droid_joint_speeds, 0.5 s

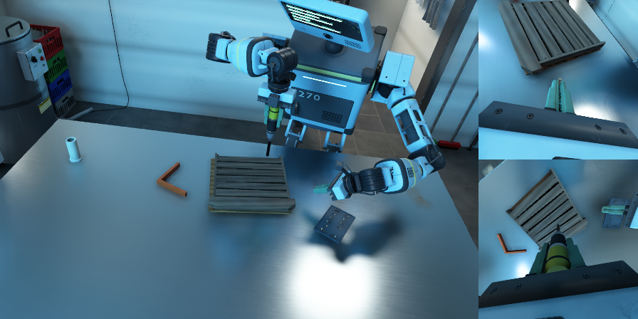R joints 140 25 -89 88 109 -101 65, 517 -103 313, 0 0 -100, 0 100 0, 32. L joints 82 37 -54 90 103 -75 116, 516 97 83, -16 -74 -66, -97 22 -1, 2. Torso joints 371. Base. Camera 1493 109 937, -74 -24 -63, -36 93 7

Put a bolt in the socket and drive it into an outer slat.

[-0.01, -0.40, 0.01, 0.03, 0.04, 0.13, 0.42, 0.87, -0.58, -0.10, 0.32, 0.23, 0.55, 0.36, -0.33, 0.97, 0.004, 0.000, 0.000, 0.000]
